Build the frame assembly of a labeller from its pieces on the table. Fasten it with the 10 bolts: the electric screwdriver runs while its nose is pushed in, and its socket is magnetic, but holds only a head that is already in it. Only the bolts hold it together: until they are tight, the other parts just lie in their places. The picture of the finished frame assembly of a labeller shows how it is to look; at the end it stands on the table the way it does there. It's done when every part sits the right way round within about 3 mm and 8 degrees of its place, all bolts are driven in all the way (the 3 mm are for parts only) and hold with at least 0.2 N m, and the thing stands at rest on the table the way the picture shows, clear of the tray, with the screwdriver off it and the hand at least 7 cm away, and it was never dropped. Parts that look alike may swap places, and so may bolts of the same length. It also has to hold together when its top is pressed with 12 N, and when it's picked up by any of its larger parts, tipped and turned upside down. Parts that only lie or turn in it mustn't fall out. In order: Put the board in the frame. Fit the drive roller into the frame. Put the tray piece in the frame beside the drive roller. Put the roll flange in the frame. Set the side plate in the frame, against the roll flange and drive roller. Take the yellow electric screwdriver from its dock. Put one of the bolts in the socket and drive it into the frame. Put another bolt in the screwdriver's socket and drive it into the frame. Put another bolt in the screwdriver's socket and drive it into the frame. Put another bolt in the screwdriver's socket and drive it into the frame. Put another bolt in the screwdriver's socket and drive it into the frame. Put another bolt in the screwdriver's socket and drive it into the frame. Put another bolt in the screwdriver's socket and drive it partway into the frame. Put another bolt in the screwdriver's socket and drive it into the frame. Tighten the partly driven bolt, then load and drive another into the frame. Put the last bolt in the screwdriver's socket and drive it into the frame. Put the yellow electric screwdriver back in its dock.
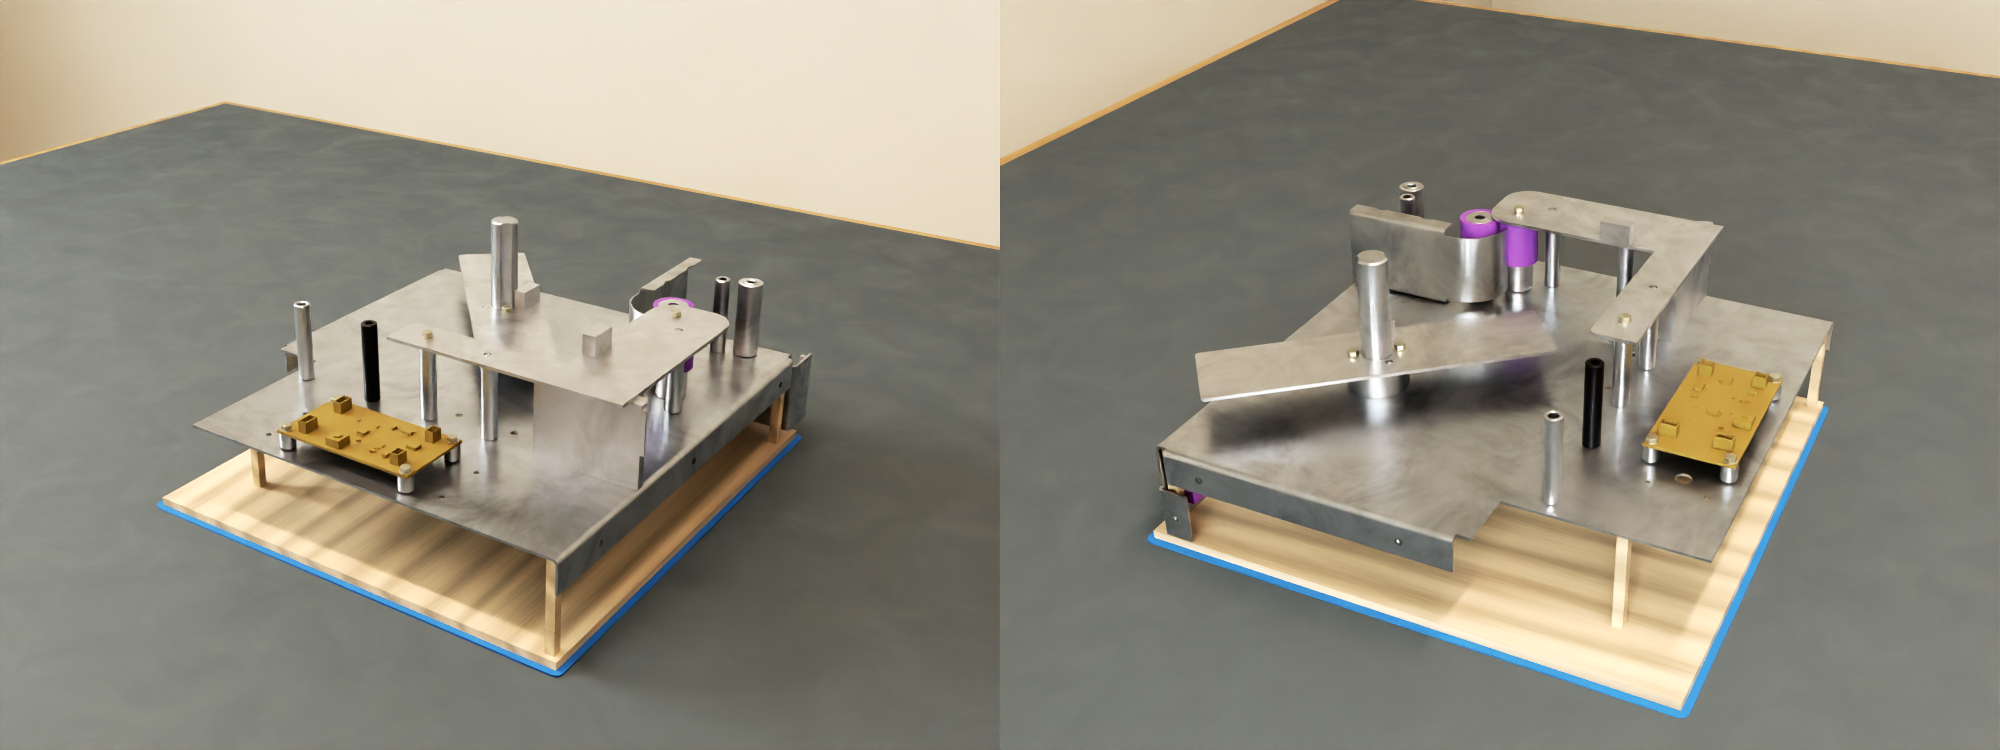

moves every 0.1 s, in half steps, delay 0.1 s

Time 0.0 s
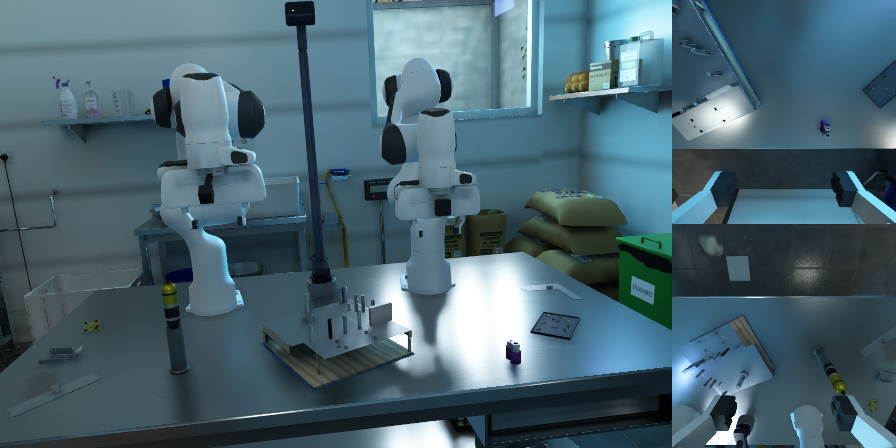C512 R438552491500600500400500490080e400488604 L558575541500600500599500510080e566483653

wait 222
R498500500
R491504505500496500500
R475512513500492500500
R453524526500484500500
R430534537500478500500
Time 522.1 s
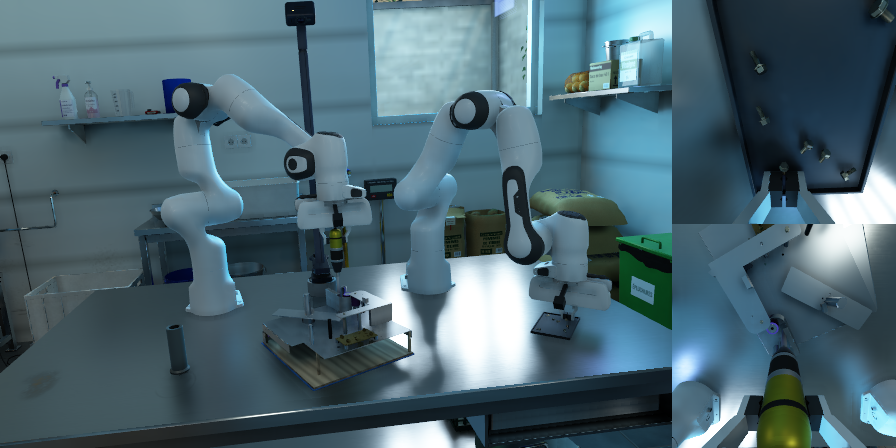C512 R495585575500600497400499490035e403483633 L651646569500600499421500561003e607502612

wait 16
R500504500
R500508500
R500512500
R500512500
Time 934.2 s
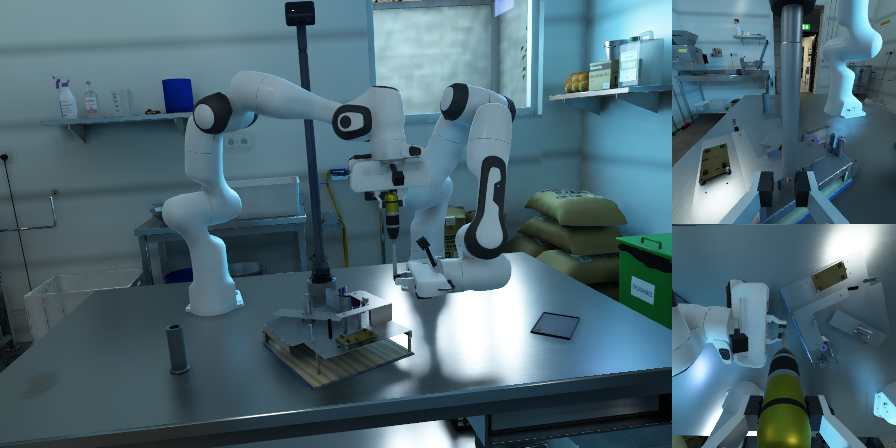C512 R532559557501600496400501490035e424492609 L532607556400500498498500600014e602501610

hold
hold
L500500500500500500497
R502496500
R502492500
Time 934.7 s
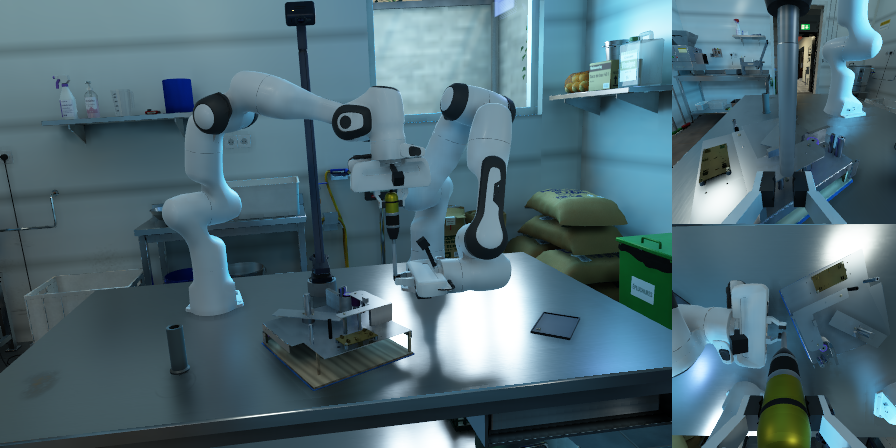C512 R532559557501600496400501490035e424493609 L532607556400500498498500600014e602501610

R502484500
R500474500
R500464500
R498460500
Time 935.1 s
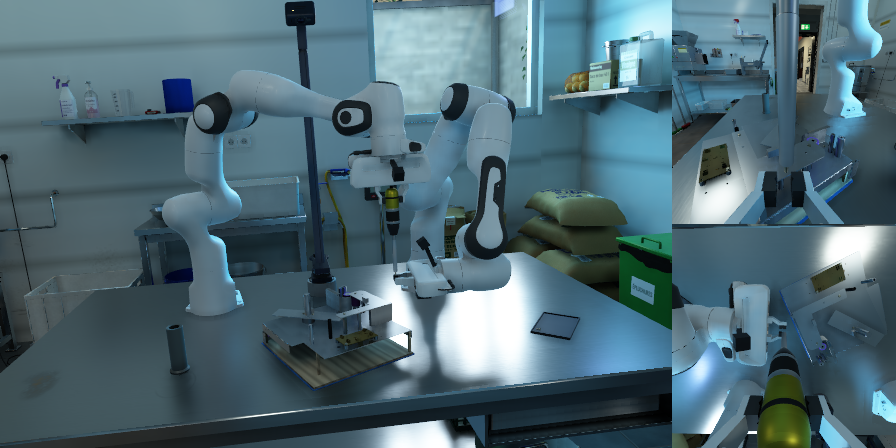C512 R533555557501600496400501490035e424493609 L532607556400500498498500600011e602501610

R498468500
R500480500
R500492500
hold
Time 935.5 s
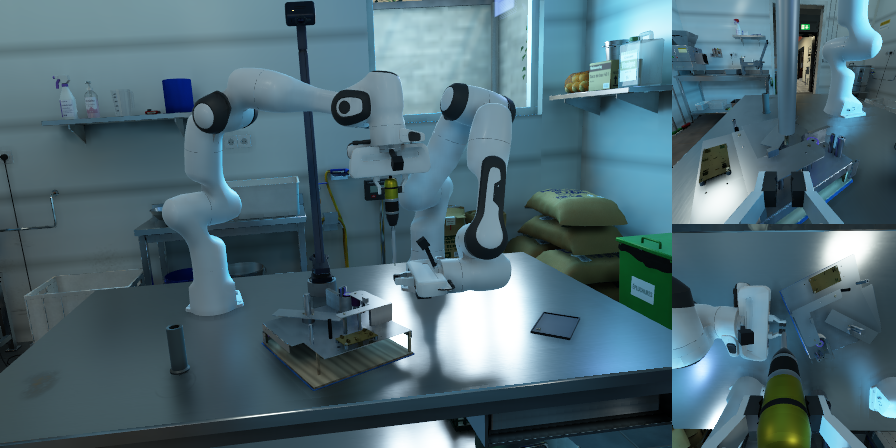C512 R532550557501600496400501490035e423492610 L532607556400500498498500600011e602501610

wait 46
L500500500500500500497
R495500495 L508502499494500497509
R486502488 L518504500483500492500
R466508470 L536512498461502481497
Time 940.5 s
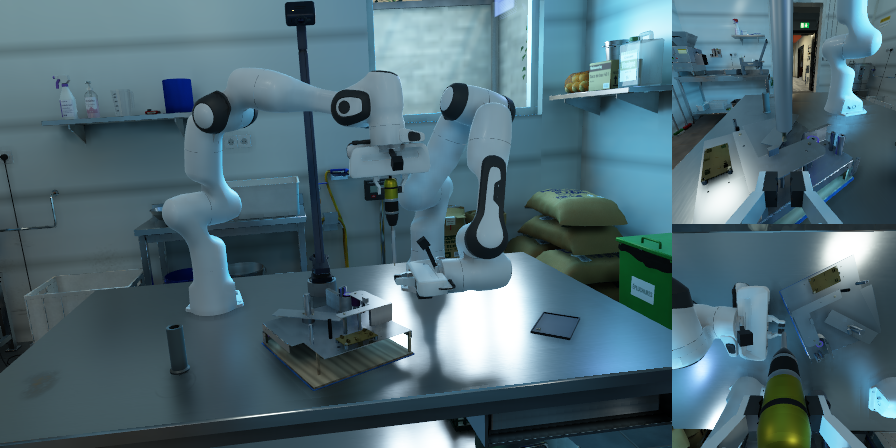C512 R532550556501600496400501490035e423492610 L534607556400502498498504600007e602500610

R446512452 L554520497442506469500
R429520434 L570522495427512461500
R425520429 L578524494420520457497
R423522429 L584526496420526455500
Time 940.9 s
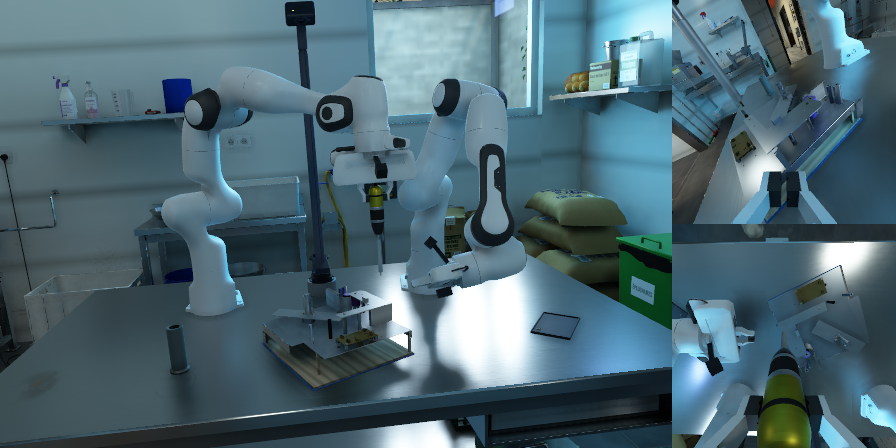C512 R520554545502600496400501490035e418490610 L546611555403524498510547588000e598496615

R423518431498500500500 L588528497422532455506
R423520431 L589528499424538455500
R425524433 L588530497428544454500
R432530440 L586532497432550454500
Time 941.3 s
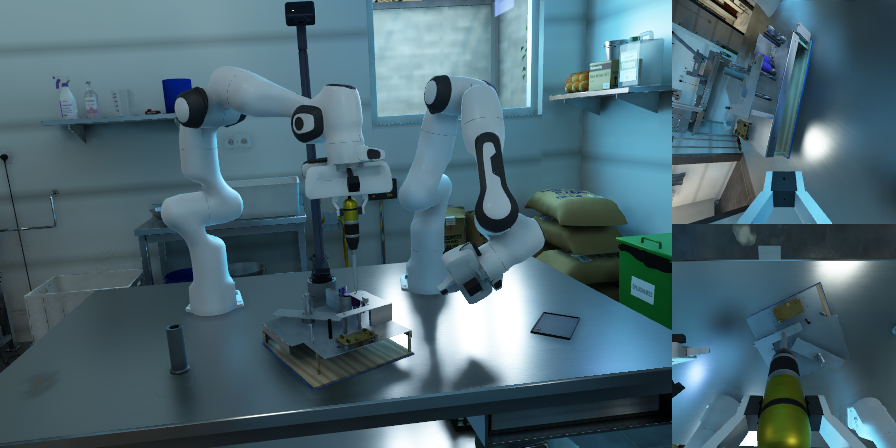C512 R504559530502600495401501490035e413488610 L564617555415553499547577543002e593491621

R444532452 L584532498436554455500e499496510
R462540470 L584532498442560455500
R482550484 L585530500446564454500
R495554495 L587528499450568456500
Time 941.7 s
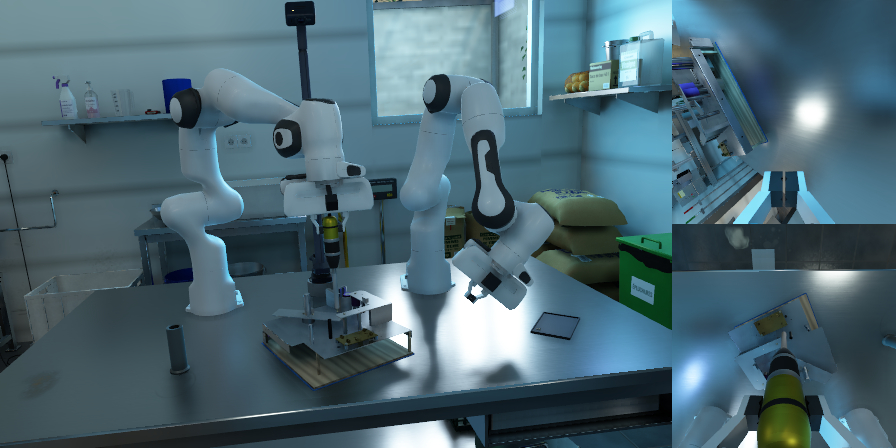C512 R493567521502600495401501490035e411488608 L582623555436577500575563481002e592490623

R502554498 L590528497456572455500
R502540500 L588528495464576456500
R500524500 L586528496468578456500
R500506500 L586526497474580455500
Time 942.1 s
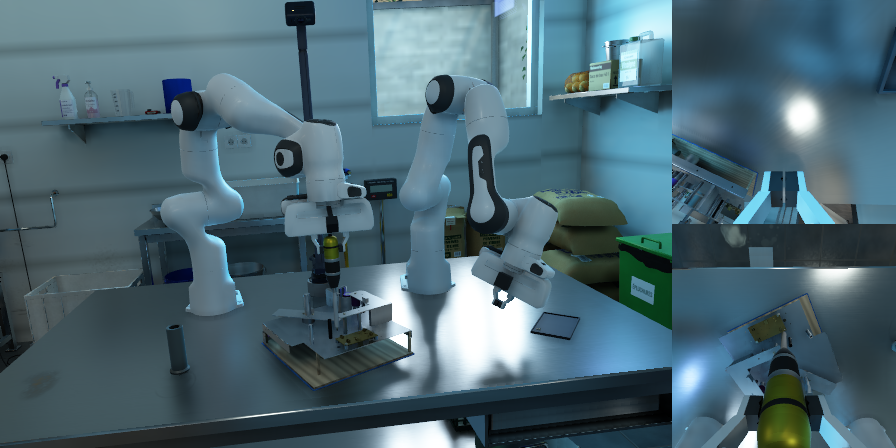C512 R493577521502600495400501490035e413490605 L601629554463593501563526427002e593491623

L582526498481582456500
L570528499489574461500
L559532501494560466500
L536528502497538478500
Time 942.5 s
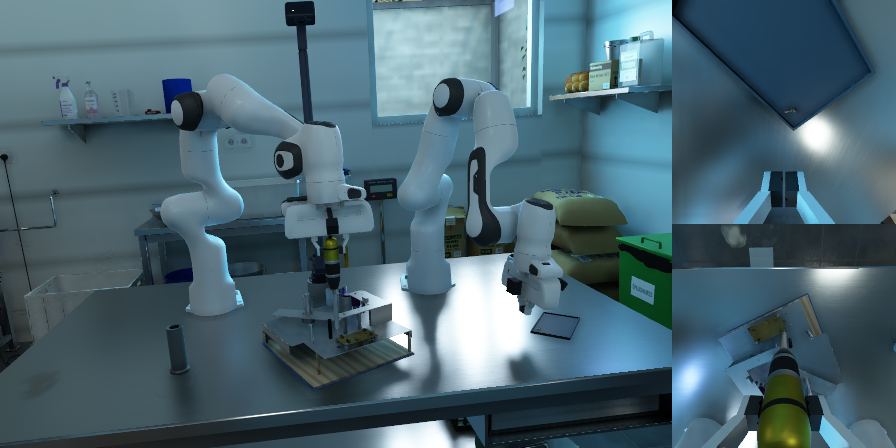C512 R493578521502600494400501490035e413490605 L618634554492600501516502401002e597493620

L518520500499518490500
L506510499500506496500
hold
hold
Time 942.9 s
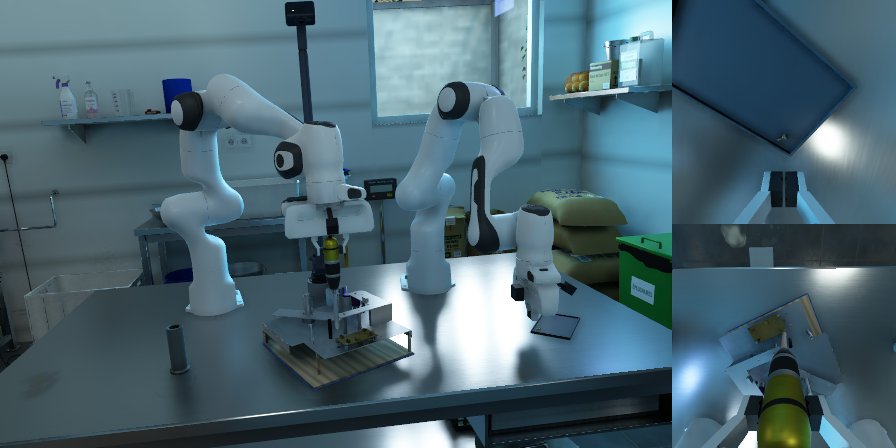C512 R493578521502600495400501490035e413490605 L621638554499600501503501400002e600496616

hold
hold
hold
hold
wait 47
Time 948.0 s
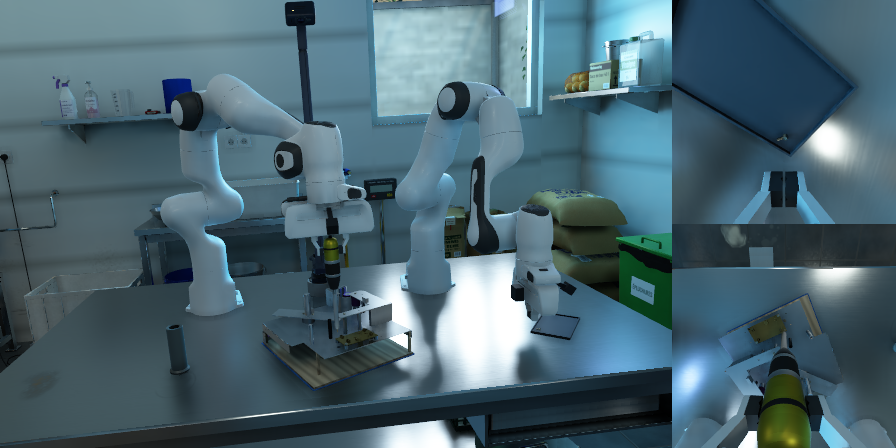C512 R493578521502600495400501490035e413490605 L621638554500600501503501400002e600496616

hold
hold
hold
hold
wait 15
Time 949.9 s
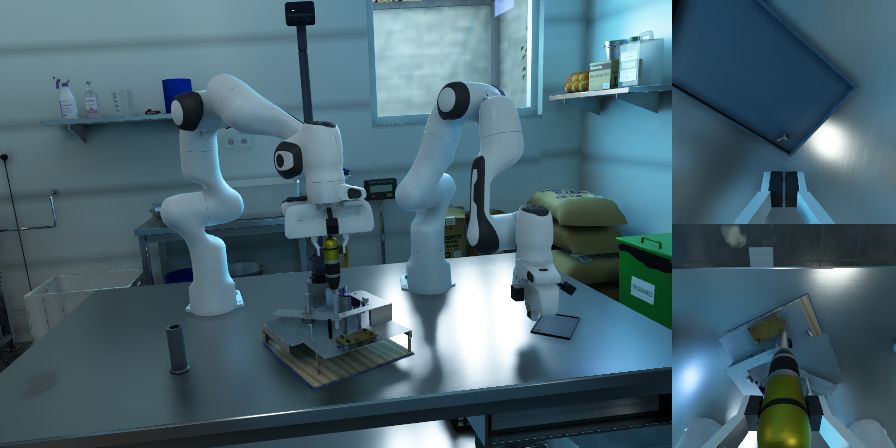C512 R493578521502600495400501490035e413490605 L621638554500600501503501400002e600496616

hold
hold
hold
hold
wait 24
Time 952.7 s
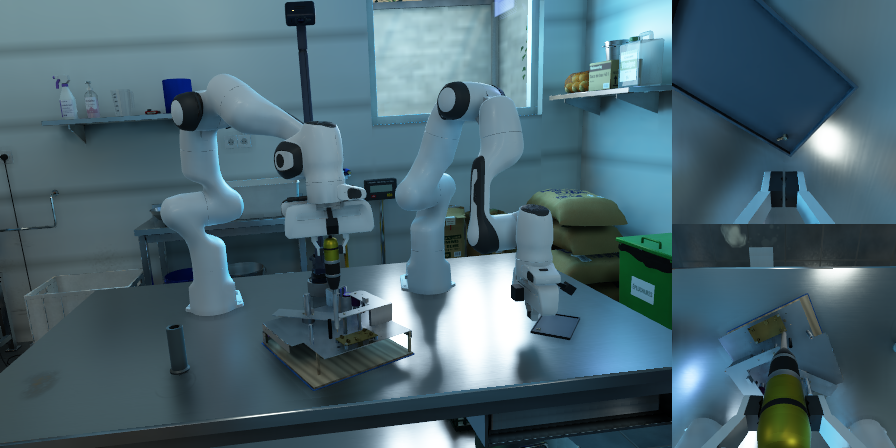C512 R493578521502600495400501490035e413490605 L621638554500600501503501400002e600496616

hold
hold
hold
hold
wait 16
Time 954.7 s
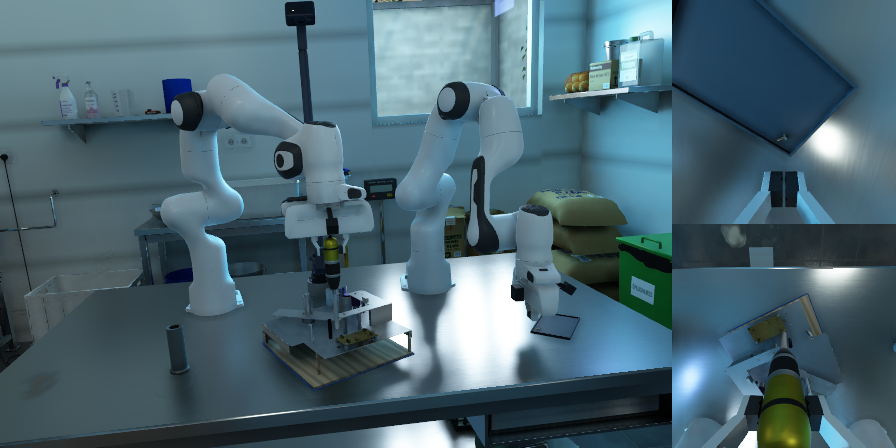C512 R493578521502600495400501490035e413490605 L621638554500600501503501400002e600496616

hold
hold
hold
hold
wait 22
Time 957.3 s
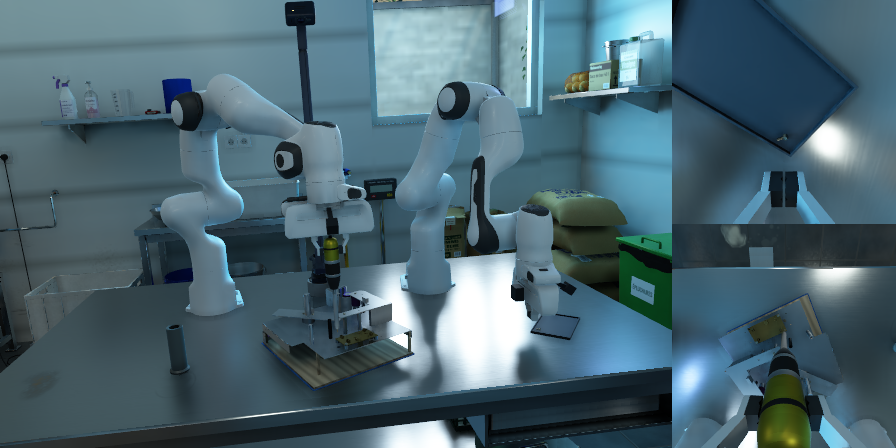C512 R493578521502600495400501490035e413490605 L621638554500600501503501400002e600496616

hold
hold
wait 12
L500502500
L500506498
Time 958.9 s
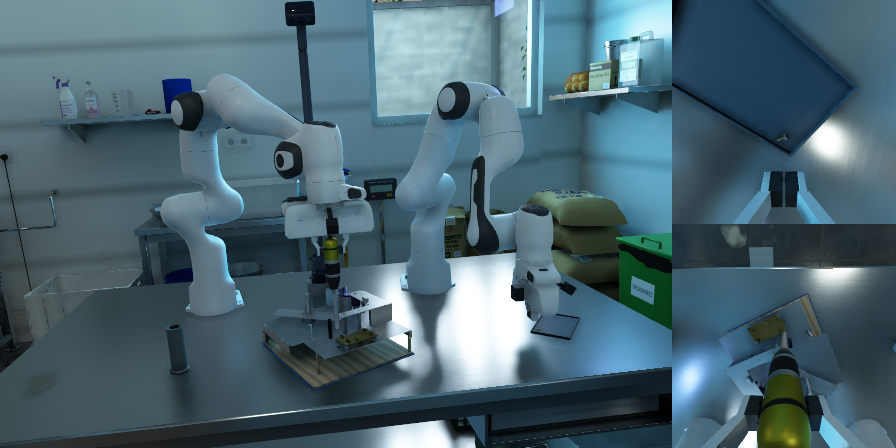C512 R493578521502600495400501490035e413490605 L621638554500600501503501400002e600496616

L502510498
L502518500
L502524502
L502524502
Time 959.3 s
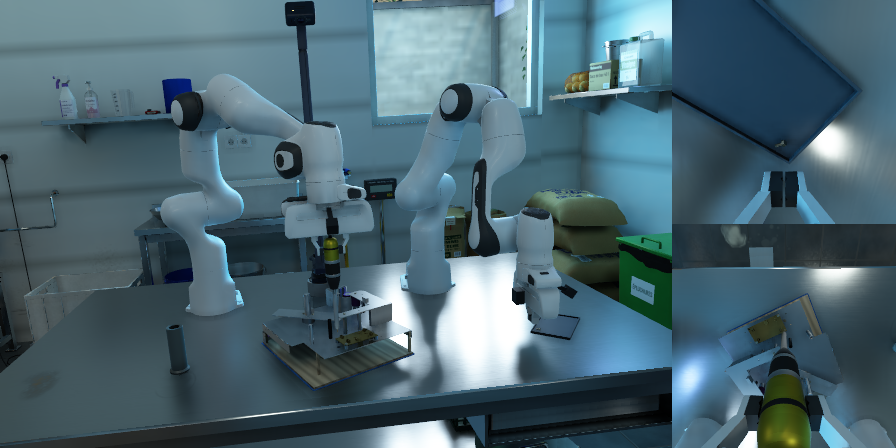C512 R493578521502600495400501490035e413490605 L622641554499600501503501400002e601497615

L502516500
L502510500
L500504500
hold
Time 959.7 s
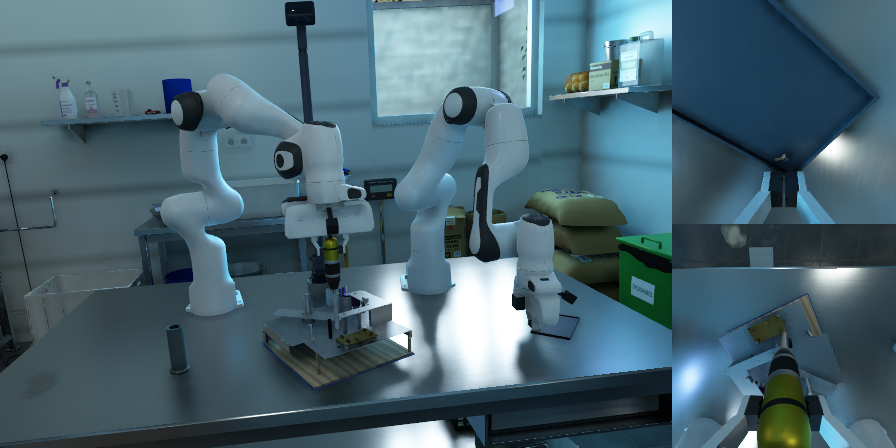C512 R493578521502600495400501490035e413490605 L622644554499600501503501400002e603500612

L498500500
hold
hold
hold
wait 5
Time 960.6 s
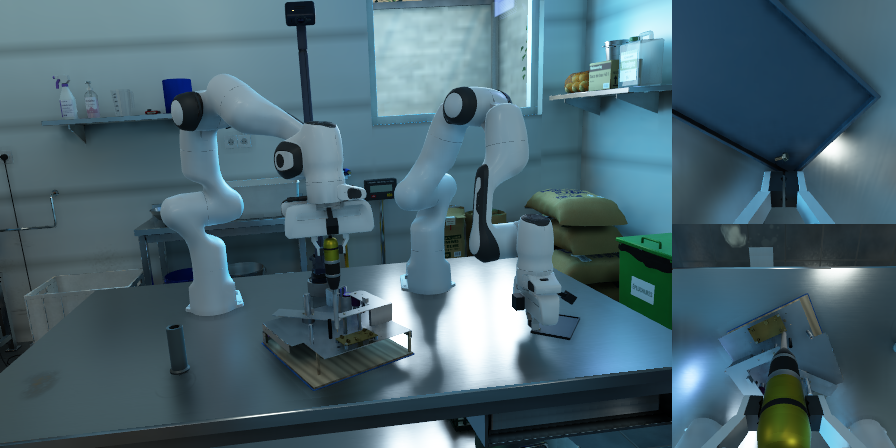C512 R493578521502600495400501490035e413490605 L622644554500600501503501400002e603500612

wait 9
R500502498
R500506498
R498508496 L500500498
R498508498 L500502498
R498508498
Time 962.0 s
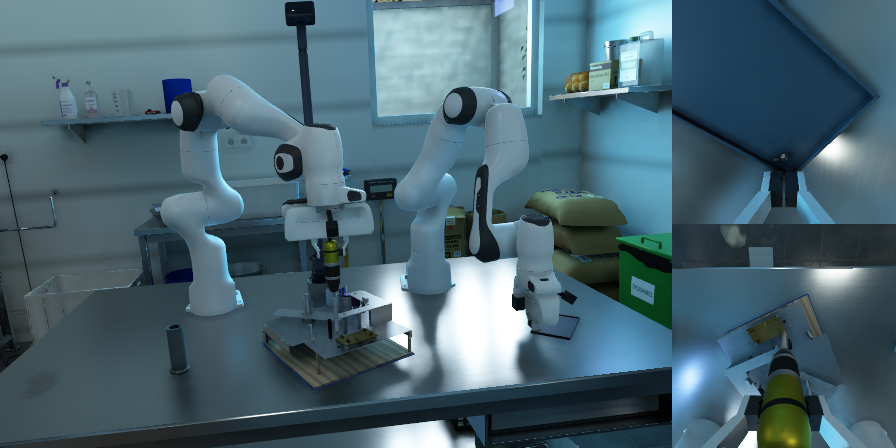C512 R493579520502600495400501490035e413490604 L622644554500600500503500400002e603500612

R500508500 L500504500
R500506500 L500504500
R500504500 L502504502
R500504498 L506500501
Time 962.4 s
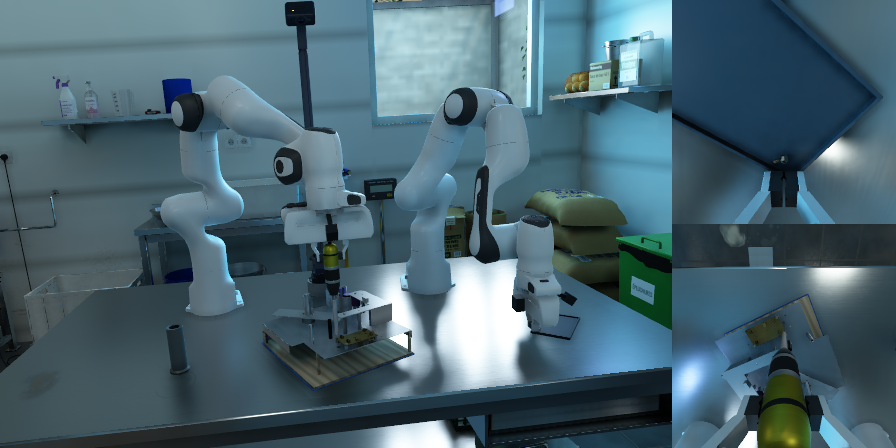C512 R493581520502600495400501490035e413491604 L622645554500600501503501400002e603500611

L508500501
R498502498 L508500499
L506500499
L508498499
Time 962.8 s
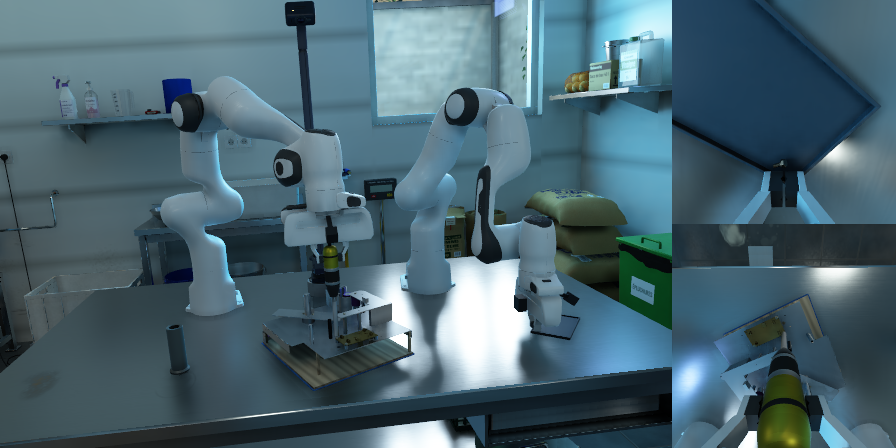C512 R493582520502600495400501490035e414491603 L623645554500600500503500400002e604501611

L508498501
L508500501
L508502501
R500498500498500502500 L510502501
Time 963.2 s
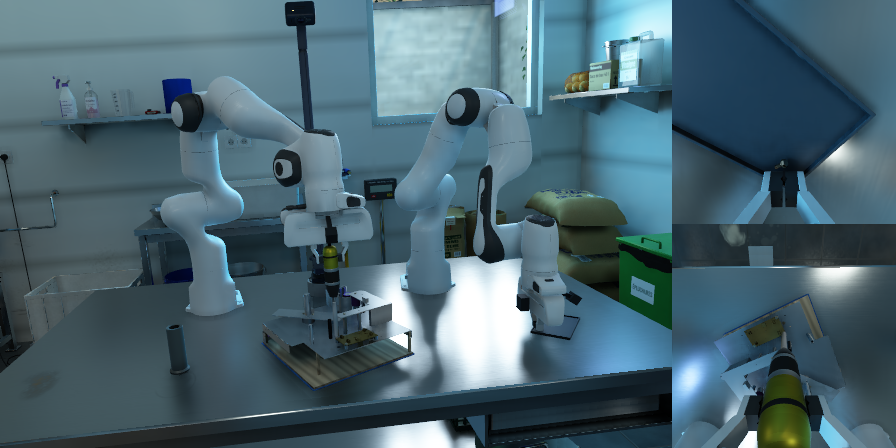C512 R493582520502600495400501490035e414491603 L625645554500600500503500400002e604501612

L510500501
L508498499
R500498500498500500500 L506500499
L506500501
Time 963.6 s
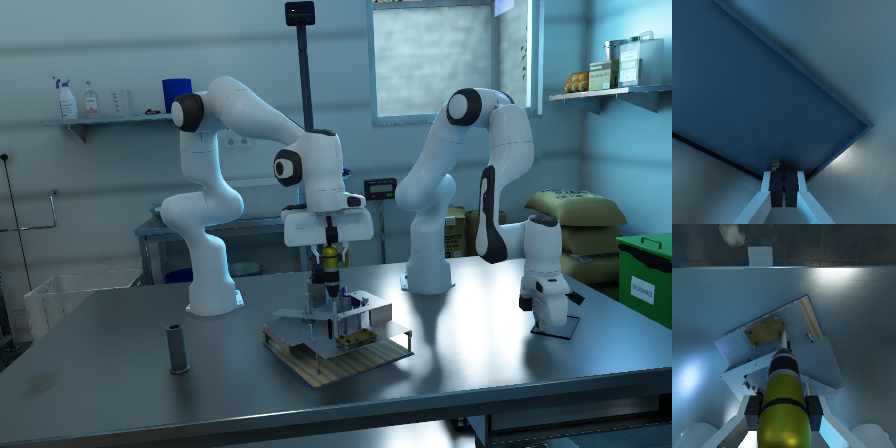C512 R493582520502600495400501490035e414491603 L627645554499600501503501400002e605501612

L508502501
L508500499
L506500499
L504498500
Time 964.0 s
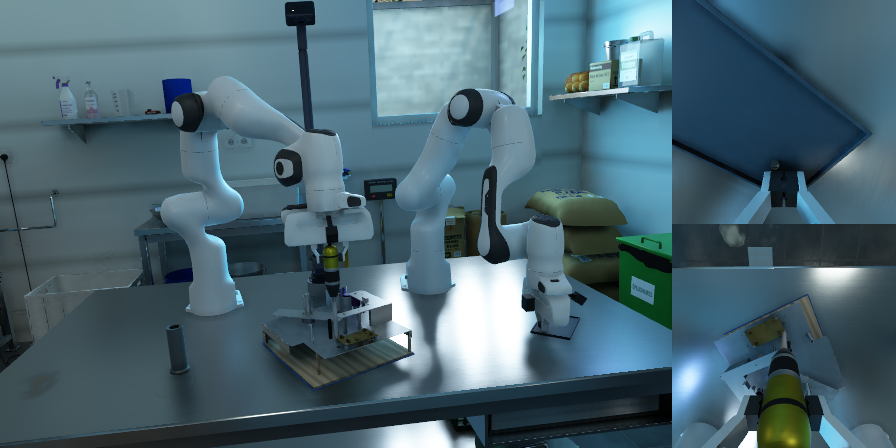C512 R493582520501600495400501490035e414491603 L628645554499600501503501400002e606501612

L504494500500500500509
L502486500
L500478500
L500470500
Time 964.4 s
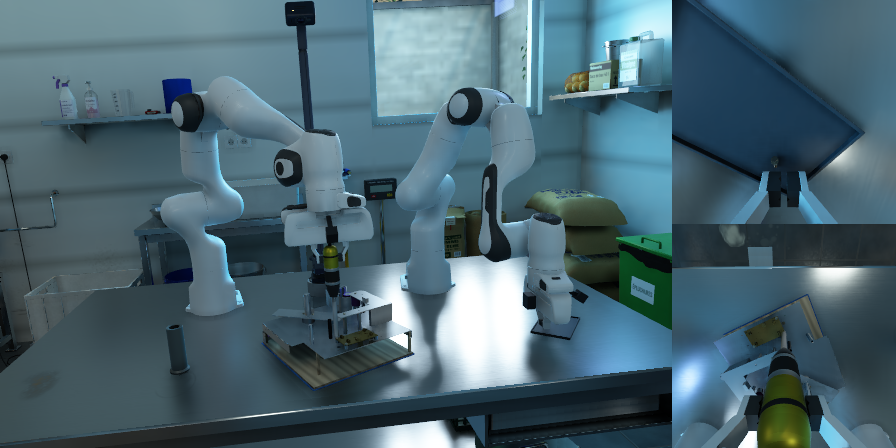C512 R493582520501600494400501490035e414491603 L629643554500600500503500400011e606501613

L502470500
L504476498
L500488500
hold
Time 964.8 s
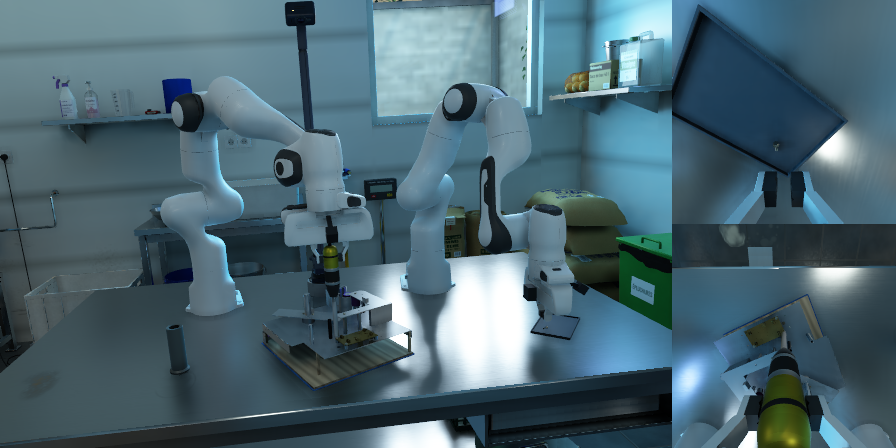C512 R493582520501600494400501490035e414491603 L629638553500600500503500400011e603497617

hold
hold
hold
hold
